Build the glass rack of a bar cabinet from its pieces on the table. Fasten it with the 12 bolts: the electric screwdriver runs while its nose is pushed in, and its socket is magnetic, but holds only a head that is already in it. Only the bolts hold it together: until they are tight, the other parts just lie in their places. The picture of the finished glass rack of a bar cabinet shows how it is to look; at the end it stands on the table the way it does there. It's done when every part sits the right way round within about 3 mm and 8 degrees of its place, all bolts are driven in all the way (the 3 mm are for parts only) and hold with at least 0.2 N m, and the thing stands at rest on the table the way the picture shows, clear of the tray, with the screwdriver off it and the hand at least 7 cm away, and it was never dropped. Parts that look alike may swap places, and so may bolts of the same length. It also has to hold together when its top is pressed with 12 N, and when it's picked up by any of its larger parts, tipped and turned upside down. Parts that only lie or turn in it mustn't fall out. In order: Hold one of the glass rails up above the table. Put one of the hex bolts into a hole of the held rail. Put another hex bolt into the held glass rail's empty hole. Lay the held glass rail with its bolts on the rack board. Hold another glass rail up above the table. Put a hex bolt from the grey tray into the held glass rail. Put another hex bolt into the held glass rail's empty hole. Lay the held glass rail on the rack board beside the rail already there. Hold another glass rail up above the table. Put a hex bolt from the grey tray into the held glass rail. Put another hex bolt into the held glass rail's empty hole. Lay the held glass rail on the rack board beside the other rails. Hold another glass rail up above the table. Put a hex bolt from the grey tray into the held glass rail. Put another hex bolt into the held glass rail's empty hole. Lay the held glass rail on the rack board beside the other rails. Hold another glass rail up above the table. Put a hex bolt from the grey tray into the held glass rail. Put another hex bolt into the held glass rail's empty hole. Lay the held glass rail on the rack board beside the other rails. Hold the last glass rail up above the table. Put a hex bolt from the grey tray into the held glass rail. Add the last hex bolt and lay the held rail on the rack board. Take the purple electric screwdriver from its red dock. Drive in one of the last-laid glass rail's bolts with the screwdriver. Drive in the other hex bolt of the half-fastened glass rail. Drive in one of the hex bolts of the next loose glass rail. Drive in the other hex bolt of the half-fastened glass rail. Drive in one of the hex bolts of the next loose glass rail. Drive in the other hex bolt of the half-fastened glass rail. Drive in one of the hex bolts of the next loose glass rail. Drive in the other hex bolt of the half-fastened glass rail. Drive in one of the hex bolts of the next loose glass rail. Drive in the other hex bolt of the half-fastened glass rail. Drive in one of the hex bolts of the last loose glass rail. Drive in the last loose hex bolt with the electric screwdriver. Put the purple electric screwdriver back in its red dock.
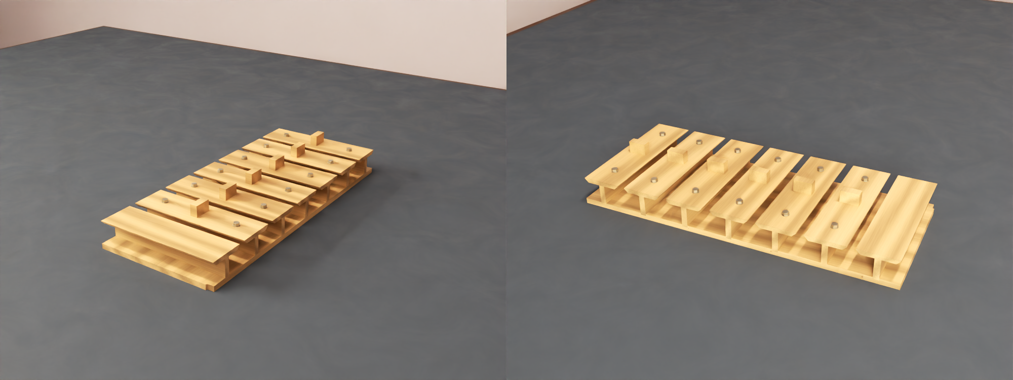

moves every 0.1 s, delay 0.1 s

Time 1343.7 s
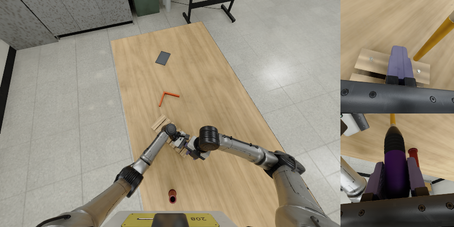C569 R534661257478594474583504444031e619633241 L534701267573542446441500419000e457658227 E500569

R531499511503500503500
R526500518503500504500
R519499523502500504500
R512499526502500503500
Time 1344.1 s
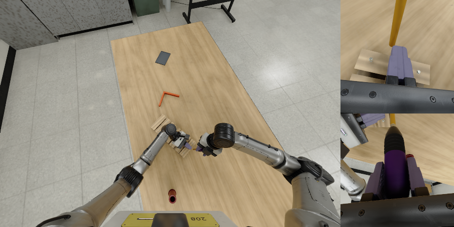C569 R545661264472593477582511444031e629625236 L534701267573542446441500419000e456658227 E500569

R505500524502500502500
R500500518502500502500
R497500512
R497500506
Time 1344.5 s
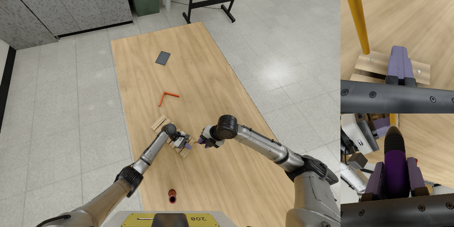C569 R545661272470593479582514445031e629624238 L534701267573542446441500420000e456658227 E500569

hold
hold
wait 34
R499500498
R498502496
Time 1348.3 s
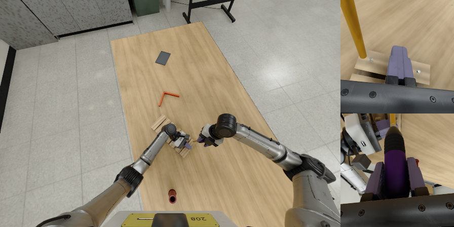C569 R545661272470593479582514445031e628625239 L534701267573542446441500420000e457658227 E500569

R498503495
R499504495
R499503497
R499503498
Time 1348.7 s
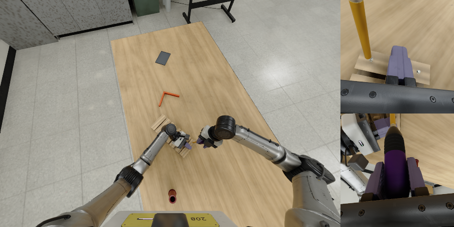C569 R544663270470593479582514445031e628626238 L534701267573542446441500420000e457658227 E500569

hold
hold
hold
hold
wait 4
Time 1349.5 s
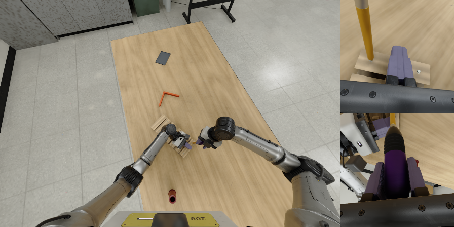C569 R544664270470593479582514445031e628626237 L534701267573542446441500420000e457658227 E500569

R500500500
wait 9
R500500500
R500501500
R500501500
R500501500
R499502501
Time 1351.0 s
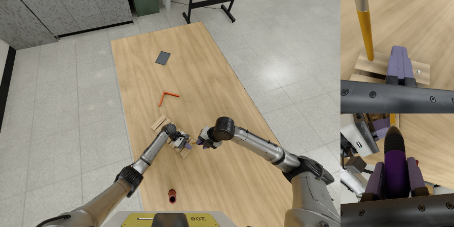C569 R544665270470593479582514445031e628626237 L534701267573542446441500420000e457658227 E500569

R499503501
R500504501
R500504500
hold
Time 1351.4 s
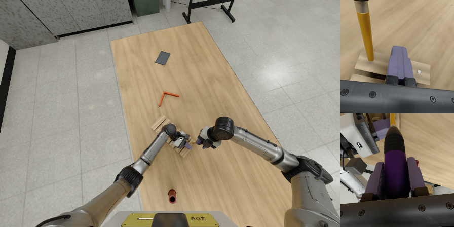C569 R544665270470593479582514445031e628626237 L534701267573542446441500420000e456658227 E500569

R499503500
R497502502499500498500
R495501503499500497500
R495500503499500497500
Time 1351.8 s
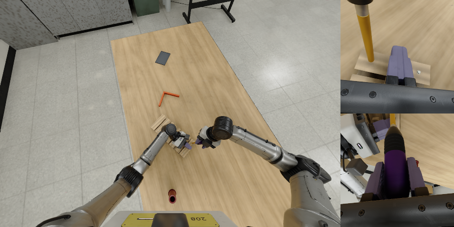C569 R543665271472593477583511445031e626627239 L534701268573542446441500420000e456658227 E500569

R496501502499500498500
R496501502499500498500
R496501502499500497500
R495502503498500497500
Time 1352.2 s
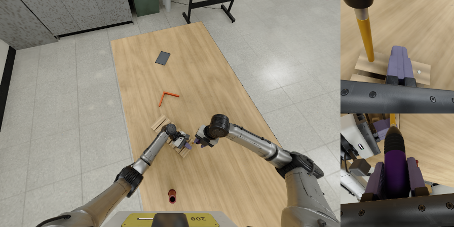C569 R541665272476594475583507445031e623628242 L534701267573542446441500420000e456658227 E500569

R496502503498500498500
R496502502499500498500
R495502502499500498500
R494502503498500497500
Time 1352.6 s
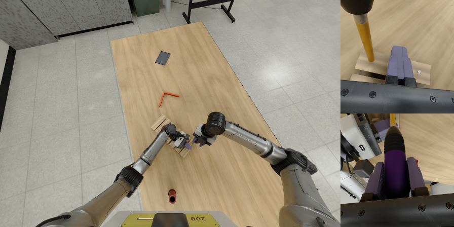C569 R540665272479594473583503445031e621629244 L534701267573542446441500420000e456658227 E500569

R495503503498500498500
hold
R499503500
R499503500
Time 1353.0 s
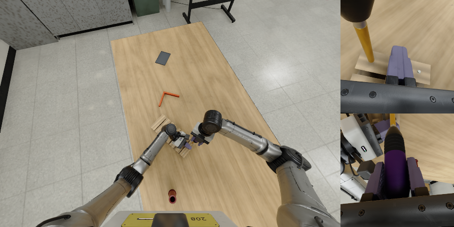C569 R538665274481594471583499445031e618630247 L534701267573542446441500420000e456658227 E500569

R499504500
hold
hold
hold
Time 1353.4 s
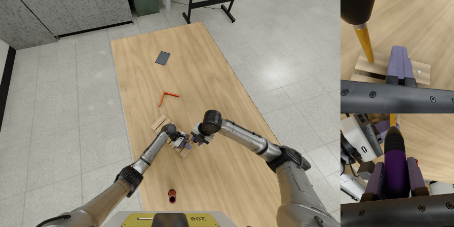C569 R538665274482594471583499445031e617630247 L534701267573542446441500420000e456658227 E500569

hold
R500503500
hold
hold
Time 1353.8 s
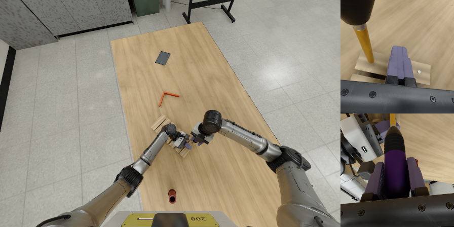C569 R538665274481594471583499445031e618630247 L534701267573542446441500420000e456658227 E500569

R500503500
hold
hold
R499503500
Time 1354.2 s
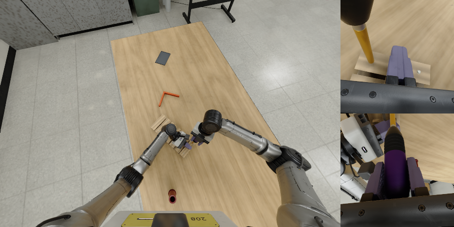C569 R538665274481594470583499445031e618630247 L534701267573542446441500420000e456658227 E500569

hold
R500503500
hold
R500504500501501500500
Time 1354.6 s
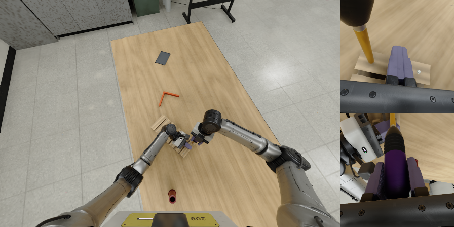C569 R538666274481594470583499445031e617630247 L534701267573542446441500420000e456658227 E500569

hold
hold
hold
hold
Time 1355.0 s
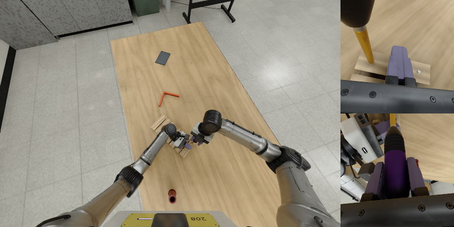C569 R538666274481594470583499444031e617630247 L534701267573542446441500420000e456658227 E500569

hold
hold
R499504500
hold
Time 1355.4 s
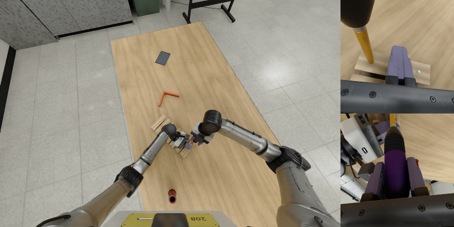C569 R538666274481594471583499444031e617630247 L534701267573542446441500420000e456658227 E500569

hold
hold
hold
hold
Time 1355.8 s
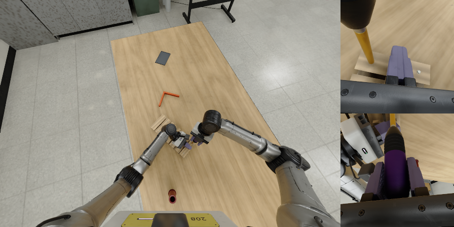C569 R538666274481594471583499444031e617631247 L534701267573542446441500420000e456658227 E500569

hold
hold
hold
hold
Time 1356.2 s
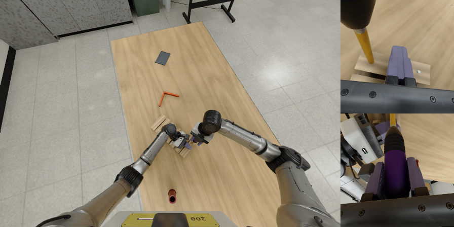C569 R538666274482594471583499444031e617631247 L534701267573542446441500420000e456658227 E500569

R500503500
hold
hold
hold
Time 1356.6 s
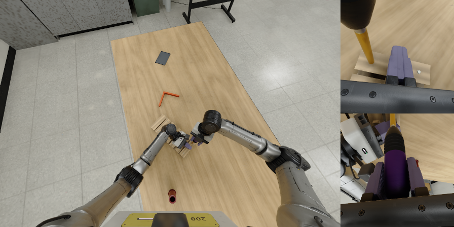C569 R538666274481594471583499444031e617631247 L534701267573542446441500420000e456658227 E500569

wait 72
R500500500
R500496499
R500488499
R500477500
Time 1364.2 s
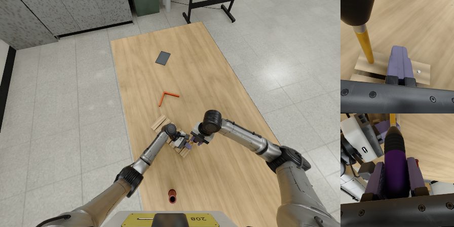C569 R538664274481594471583499444031e618630247 L534701267573542446441500420000e456658227 E500569

R500464501
R500456501e503482519
R499454500e505475524
R500458501e506470525
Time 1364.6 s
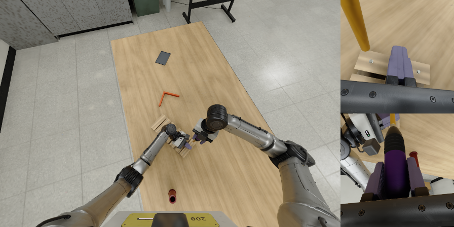C569 R538647274481594472583500444031e619623254 L534701267573542446441500420000e457658227 E500569

R500466501e505473520 L500501500
R500476500 L499500500
R500487499 L499497500
R499495499 L499495500
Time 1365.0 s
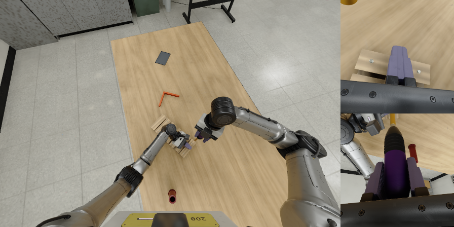C569 R538637274481594471583500444031e620616260 L534701267573543446441500420000e456658227 E500569

L497492502
L493490506
L487488509
L481486511
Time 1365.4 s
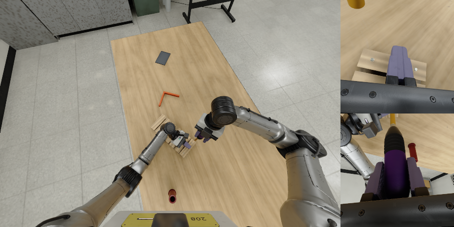C569 R538637274481594471583500444031e620616260 L531697270573543446441500419000e454658228 E500569

L474484510
L467481509
R500499500 L463478506500500500530
L459477503
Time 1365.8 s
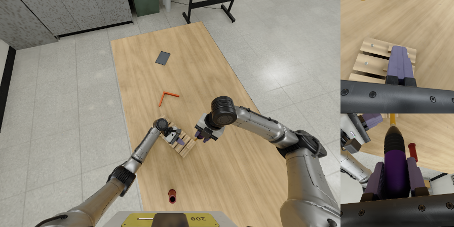C569 R538637274481594471583500444031e620616260 L518688273573543447441500419000e445659227 E500569

L458476501
L458476501e462497499
L458477501e458494503
L457479502e454491505
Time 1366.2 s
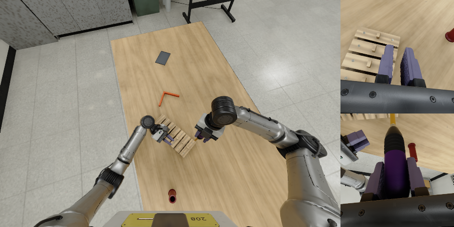C569 R538636274481594471583500444031e620616260 L500678274573543447441500419024e429658226 E500569

L457480502e455488504
L457479502
L460479502e459484504
L466481501
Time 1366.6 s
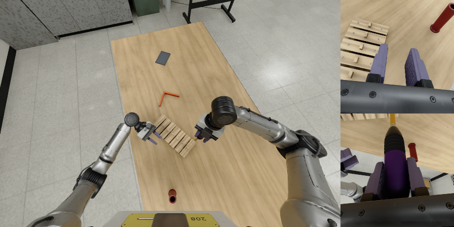C568 R534635279481594471583500444031e617614265 L479667280573543446441500420030e407651232 E500569

L473484501
L482489500
L490494500
hold
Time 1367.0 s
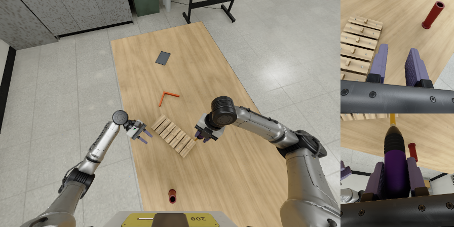C569 R538637274481594471583500444031e620616260 L474664275573543446441500420030e404649227 E500569

hold
hold
hold
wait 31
Le490493506
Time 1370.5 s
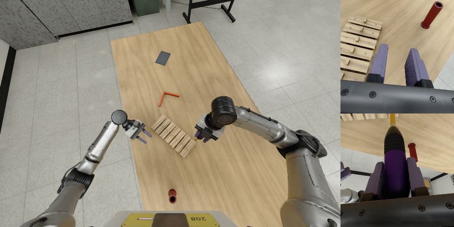C569 R538637274481594471583500444031e620616260 L474664275573543446441500420030e404649227 E500569

Le477484513
L499499501e471478517
Le473476519
Le475474519
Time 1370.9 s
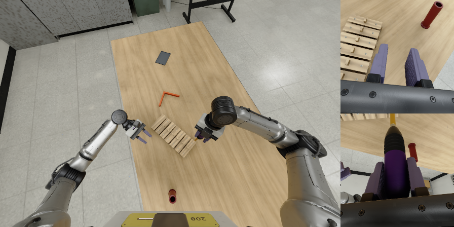C569 R538636274481594471583500444031e620616260 L474664275572543446440500420030e394641233 E500569

Le478474519
Le481474520
Le483475520
Le486475520
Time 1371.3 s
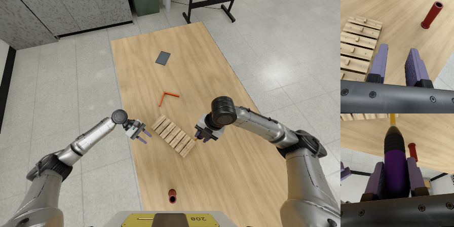C569 R538637274481594471583500444031e620616260 L474664275573543446441500419030e385631241 E500569

L500500500e488475520
Le490475520
Le493476519
Le495476519
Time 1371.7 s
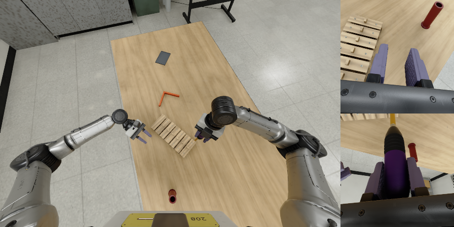C569 R538636274481594471583500444031e620615260 L474664275573543447441500419030e381620249 E500569

Le496476519
Le497476519
Le499477519
Le500481516
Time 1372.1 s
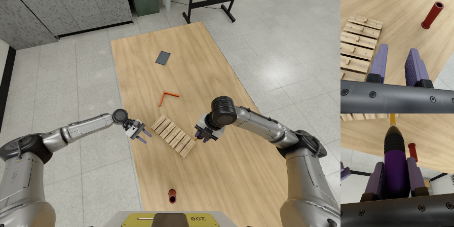C569 R538637274481594471583500444031e620616260 L474664275573543447441500419030e379610257 E500569

hold
hold
hold
L500500500
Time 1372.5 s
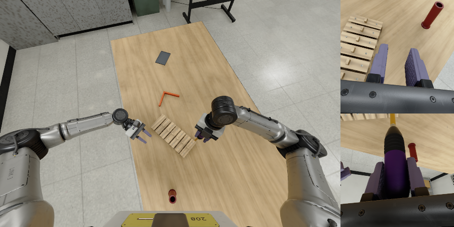C569 R538636274481594471583500444031e620615260 L474664275573543447441500419030e379607259 E500569

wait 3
B500500501
B501501505
B503501511
B504501518
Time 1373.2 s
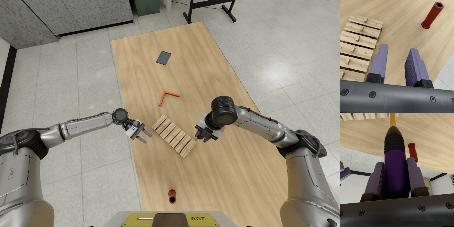C569 R533634275481594471583500444031e615613263 L469662276573543447442500419030e374605260 E500569

B506502525
B507502531
B509502537
B511503543
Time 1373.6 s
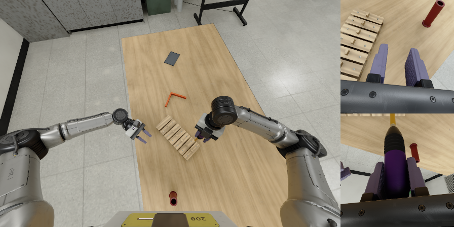C569 R535635276482594471585500447031e618614265 L471663275575543449444500417030e377606256 E500569

B513503549
B514502555
B516502560
B518502564
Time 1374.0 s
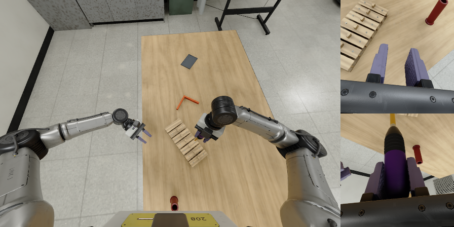C568 R528636277482594470585499447031e610615267 L463664275575543450445500417030e369607256 E500569

B520501568
B522500572
B524499576
B525497579
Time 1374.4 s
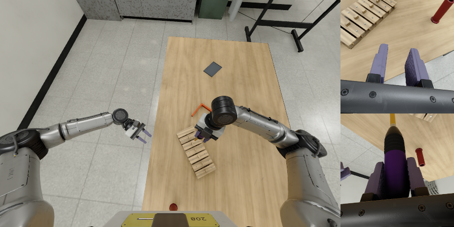C569 R530633279483594470586499449031e613612270 L466661276576543451446500416030e372604255 E500569

B526496582
B527494584
B527492586
B527491587
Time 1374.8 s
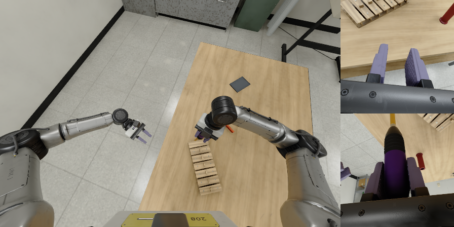C568 R533635283483594470586500450031e616615275 L469663280576543452447500415030e376607258 E500569

B527489587
B526486588
B525485587
B524484587
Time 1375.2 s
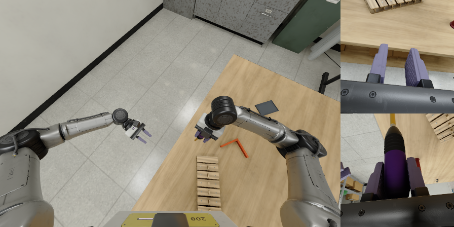C569 R534636276484594470588499452031e617615270 L470663271577543454449500414030e377607247 E500569

B522483585
B519482584
B517482581
B516482579
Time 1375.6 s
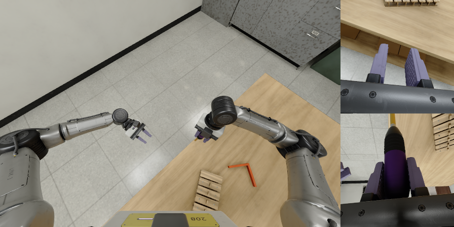C568 R533635279483594470586499449031e616615270 L469663276576543451446500416030e375606255 E500569

B514483576
B512483572
B510484567
B508485563
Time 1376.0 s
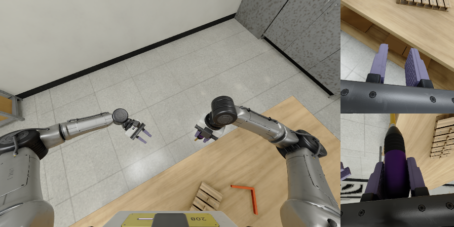C569 R531634278483594470586500448031e614614269 L467662276576543451445500416030e373605255 E500569

B506486559
B505487554
B504489548
B503491542
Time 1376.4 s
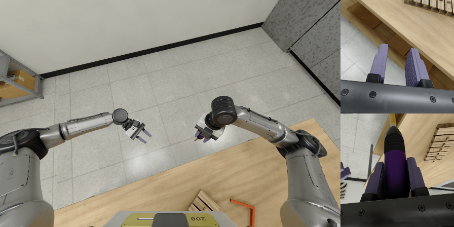C569 R532635278482594471584500446031e614614266 L468662277574543449443500418030e373606259 E500569

B503492536
B502493531
B501495524
B501497518
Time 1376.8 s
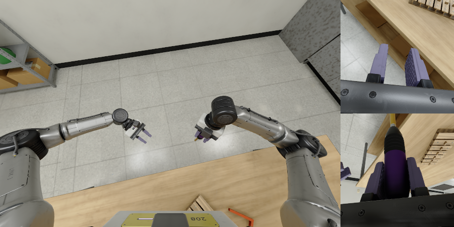C568 R537634275481594471583500445031e620614262 L473662275573543448442500419030e379605259 E500569

B500498511
hold
B500499504
B501498509
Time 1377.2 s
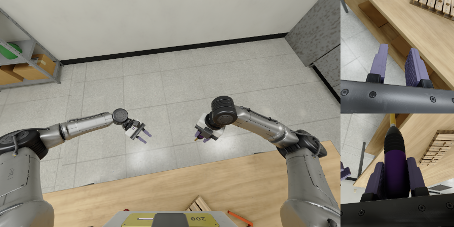C568 R538634274481594471582500443031e620614260 L474662276573543446441500419030e379605260 E500569

B501496516
B501494523
B501493530
B501491536
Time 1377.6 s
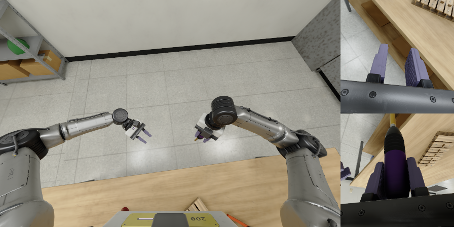C569 R535631275482594471584500446031e618610263 L471659274574543448443500418030e377602257 E500569

B501489542
B501487548
B501486554
B500484559
